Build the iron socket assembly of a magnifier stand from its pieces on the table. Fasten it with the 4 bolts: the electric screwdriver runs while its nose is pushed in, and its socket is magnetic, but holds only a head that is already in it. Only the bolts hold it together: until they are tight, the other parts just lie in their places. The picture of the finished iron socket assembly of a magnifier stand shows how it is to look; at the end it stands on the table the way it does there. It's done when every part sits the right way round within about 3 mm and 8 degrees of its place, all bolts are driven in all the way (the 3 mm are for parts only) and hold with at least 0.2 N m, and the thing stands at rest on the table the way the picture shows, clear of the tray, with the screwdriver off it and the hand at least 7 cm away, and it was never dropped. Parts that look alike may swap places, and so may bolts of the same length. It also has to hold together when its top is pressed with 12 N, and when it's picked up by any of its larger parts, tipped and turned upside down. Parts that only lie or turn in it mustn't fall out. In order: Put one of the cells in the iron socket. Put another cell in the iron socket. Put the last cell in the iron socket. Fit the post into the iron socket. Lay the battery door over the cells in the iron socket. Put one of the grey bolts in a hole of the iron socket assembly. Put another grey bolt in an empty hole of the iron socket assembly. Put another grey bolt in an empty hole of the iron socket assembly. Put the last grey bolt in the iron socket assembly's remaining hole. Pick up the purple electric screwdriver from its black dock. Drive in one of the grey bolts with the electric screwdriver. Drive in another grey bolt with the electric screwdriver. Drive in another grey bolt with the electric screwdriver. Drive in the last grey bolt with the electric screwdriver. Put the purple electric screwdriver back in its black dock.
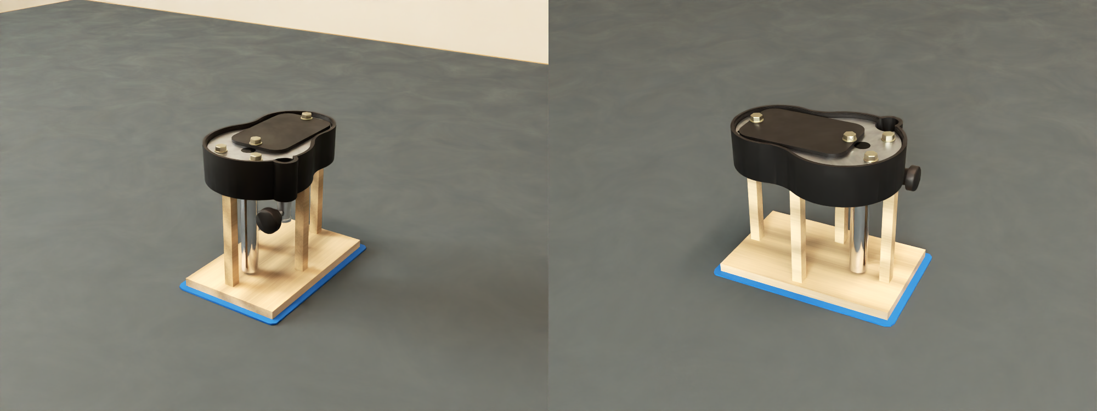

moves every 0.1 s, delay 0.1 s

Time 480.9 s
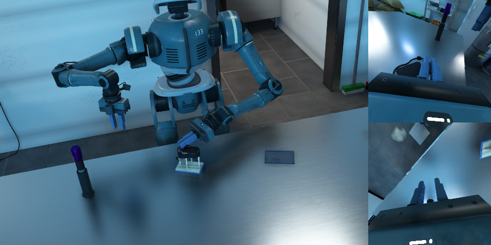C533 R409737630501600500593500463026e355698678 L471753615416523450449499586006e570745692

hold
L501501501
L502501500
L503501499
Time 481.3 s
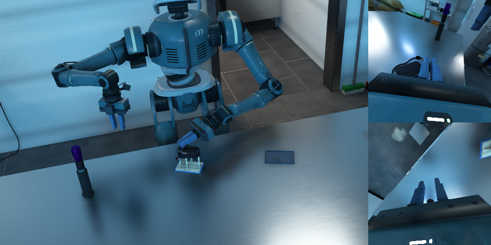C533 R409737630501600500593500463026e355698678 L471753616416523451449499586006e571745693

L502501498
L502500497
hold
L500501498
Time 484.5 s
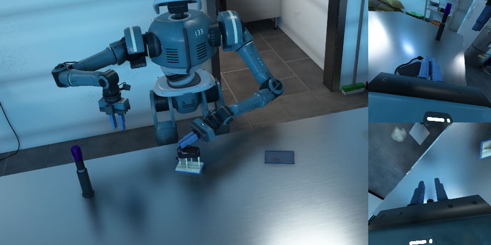C533 R409737630500600500593500463026e355698678 L471753614416523451449499586006e571744692

L499500502
L499501502
L500501501
L501500501
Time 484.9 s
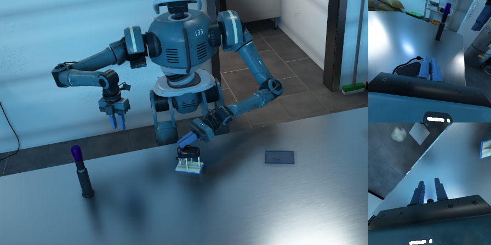C533 R409737630501600500593500463026e355698678 L471753615416523450449499586006e570745693

L502501500
L501501500500501500500
L499500500500502500500
hold
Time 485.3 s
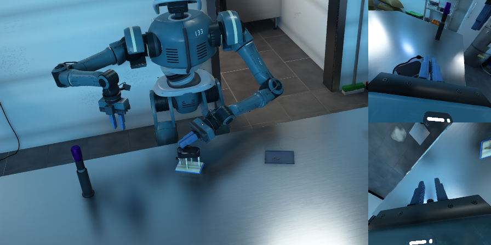C533 R409737630501600500593500463026e355698678 L471754615416523451449499586006e571745693

hold
L500501500
L500502500
hold
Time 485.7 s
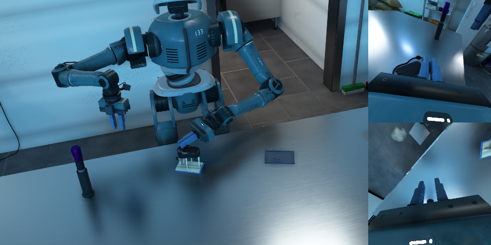C533 R409737630500600500593500463026e355698678 L471754615415523452451499587006e571744692

L500501500
L500502500500500499500
hold
L500502500
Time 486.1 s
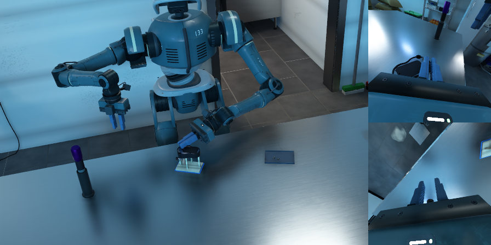C533 R409737630501600500593500463026e355698678 L471755615415524452451499587006e571744692

hold
L500503500501500499500
L500502500
hold
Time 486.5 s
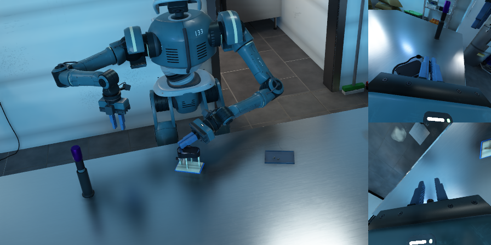C533 R409737630501600500593500463026e355698678 L471755615416524452450499587006e571744692

hold
hold
L500501500
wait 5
L500500500
hold
L500501500
hold
hold
hold
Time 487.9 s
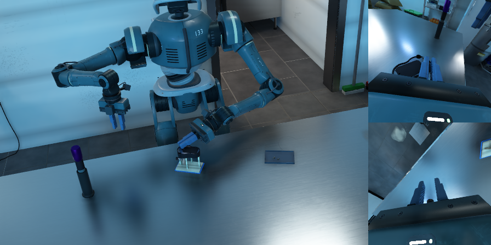C533 R409737630501600500593500463026e355698678 L471755615416525452451499587006e571744692

L501500500
L501501499
L500501499
L499500499
L498500499
hold
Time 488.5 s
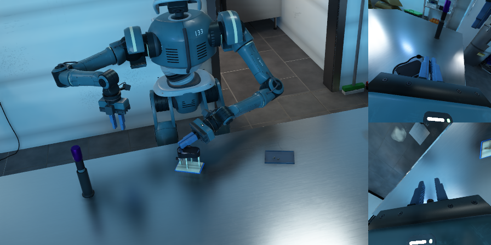C533 R409737630500600500593500463026e355698678 L471755615416525452451499587006e571744692

L498501501
L498500501
hold
L499500502
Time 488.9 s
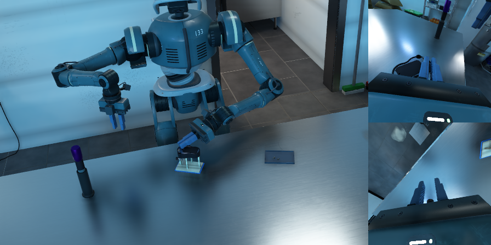C533 R409737630500600500593500463026e355698678 L471755615416525452450499587006e571744692

hold
L500500502
hold
L501501501
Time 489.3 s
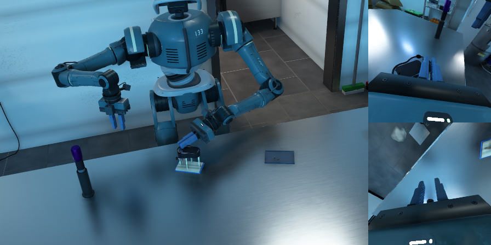C533 R409737630501600500593500463026e355698678 L471755615416525452450499587006e571744692

L501501500
hold
hold
L500500499
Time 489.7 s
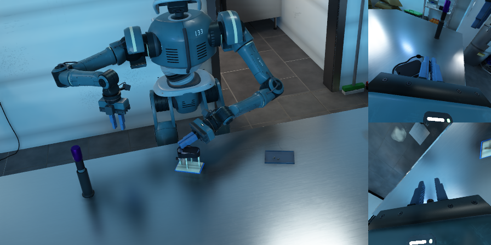C533 R409737630501600500593500463026e355698678 L471755615416525452451499587006e571744692

hold
L500501499500499500500
hold
L500500499
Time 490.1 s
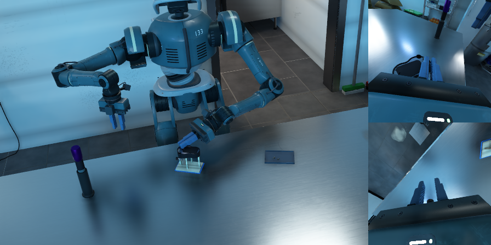C533 R409737630501600500593500463026e355698678 L471755615416525452450499587006e571744692

L499500498
hold
L499501498
L498500498
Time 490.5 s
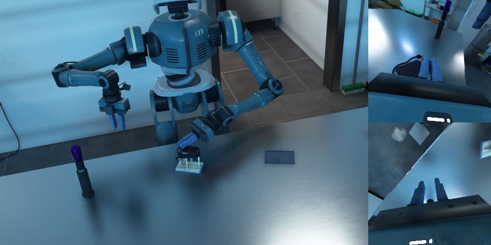C533 R409737630500600500593500463026e355698678 L471755615416525452450498587006e571744692

L500500500500500500500
hold
hold
hold
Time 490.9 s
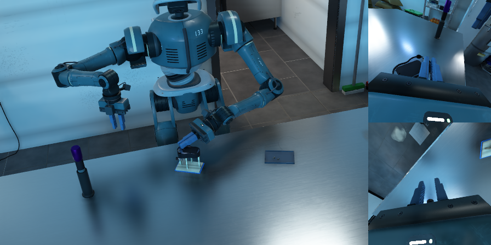C533 R409737630501600500593500463026e355698678 L471755615416525452450498587006e571744692

hold
hold
hold
hold
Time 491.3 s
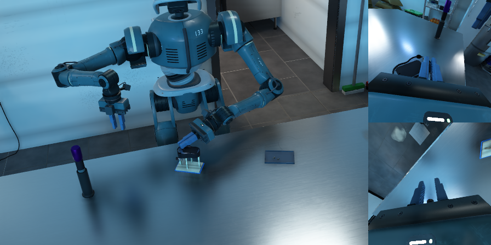C533 R409737630501600500593500463026e355698678 L471755615416525452450498587006e571744692

hold
hold
hold
hold
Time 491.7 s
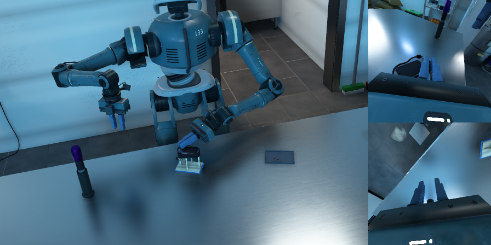C533 R409737630501600500593500463026e355698678 L471755615416525452450498587006e571744692

hold
hold
hold
hold
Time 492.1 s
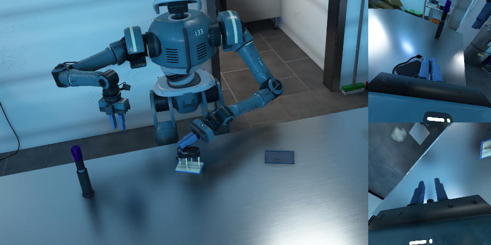C533 R409737630501600500593500463026e355698678 L471755615416525452450498587006e571744692

hold
hold
L500500500500500500515
L500500500500500500504
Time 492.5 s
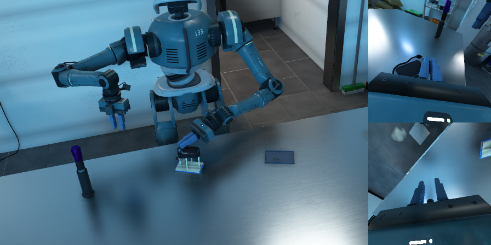C533 R409737630501600500593500463026e355698678 L471755615416525452450498587006e571744692

hold
hold
hold
hold
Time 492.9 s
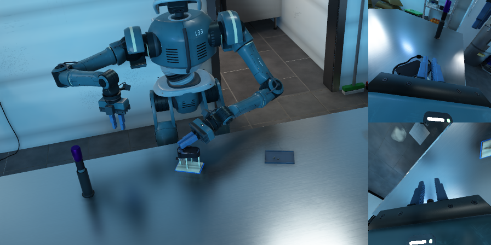C533 R409737630501600500593500463026e355698678 L471755615416525452450498587010e571744692

hold
hold
hold
hold
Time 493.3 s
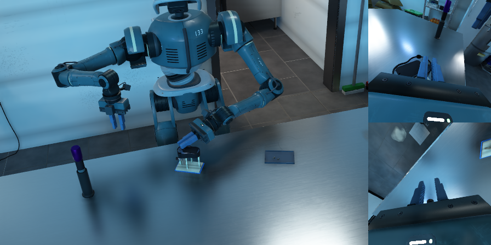C533 R409737630501600500593500463026e355698678 L471755615416525452450498587010e571744692

hold
hold
hold
hold
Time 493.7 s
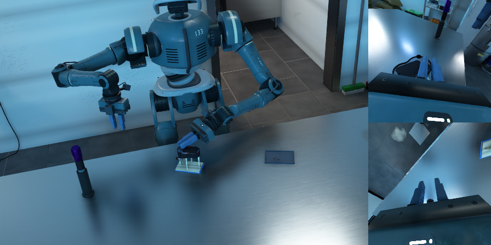C533 R409737630501600500593500463026e355698678 L471755615416525452450498587010e571744692

hold
hold
hold
hold
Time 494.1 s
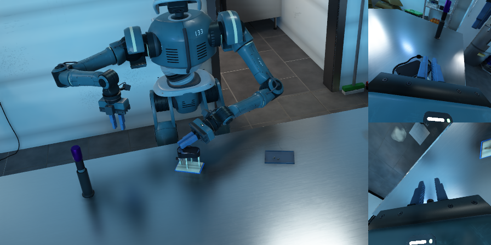C533 R409737630501600500593500463026e355698678 L471755615416525452450498587010e571744692

hold
hold
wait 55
L500499500
L500495500
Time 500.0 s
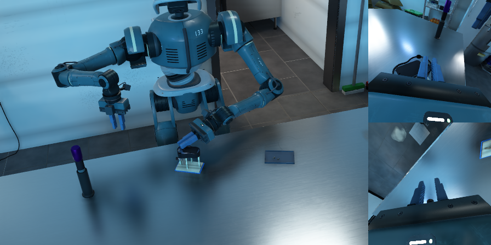C533 R409737630501600500593500463026e355698678 L471755615416525452450498587010e571744692

L501490500
L504486502
L509482504
L515475507501500499500
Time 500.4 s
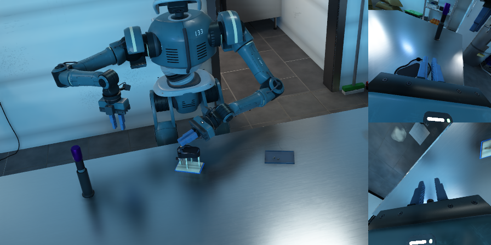C533 R409737630501600500593500463026e355698678 L471751615416525452450498587010e572744692

L523474507502499497500
L536485503506499492500
L546498498511498487500
L553507494513497484500
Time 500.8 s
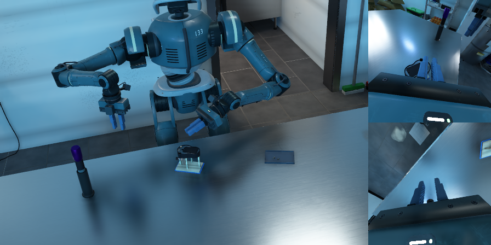C533 R409737630501600500593499463026e355698678 L482742618418532452449498586010e580738693

L555511492514496482504
L556513491514495481500
L556513491514495481500
L557513491514494482500
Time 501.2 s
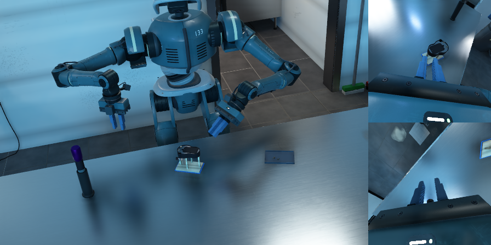C533 R409737630501600500593500463026e355698678 L506745615433561457442494582014e590726693

L558513490513494481500
L557512491512494481500
L557511492512493480503
L556512493512493480500
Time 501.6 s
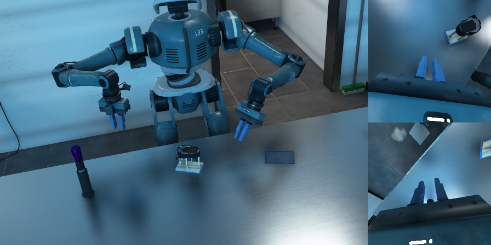C533 R409737630500600500593500463026e355698678 L531750611457584467434496575014e594717691

L555513493511493480500
L551514494509493482500
L544516496508494484505
L530520497505496489500
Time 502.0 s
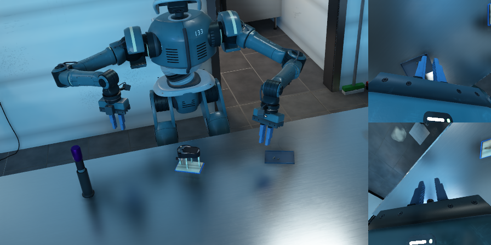C533 R409737630500600500593500463026e355698678 L554755608486597479426504568017e593711687

L517524498503498493500
L509526499501499496500
L504525499
L501519499
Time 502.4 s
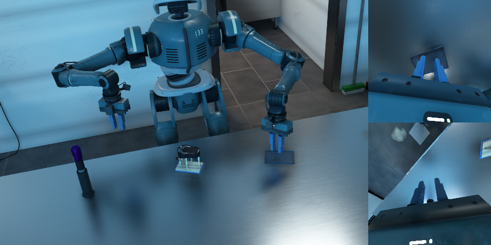C533 R409737630500600500593500463026e355698678 L563765607498599484424509565022e591713686

L499512499500500500505
hold
hold
L500500500500500500497
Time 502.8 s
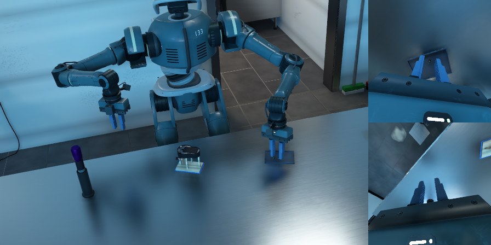C533 R409737630501600500593500463026e355698678 L563771607499599484424509565027e590715686

hold
hold
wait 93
L500501500500500500489
L500504500
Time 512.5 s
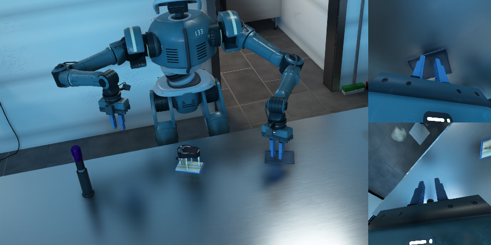C533 R409737630501600500593500463026e355698678 L563771607499599484424509565024e590715686

L500507500500500500487
L500508499
L500507499
L499506500500501500500
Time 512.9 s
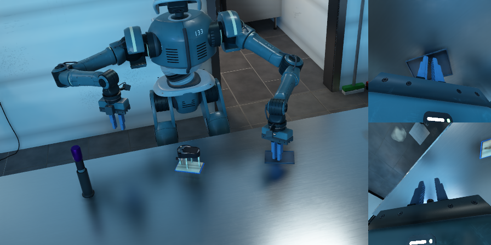C533 R409737630501600500593500463026e355698678 L563774607499599485424509565010e590716685

L499505500
hold
hold
hold
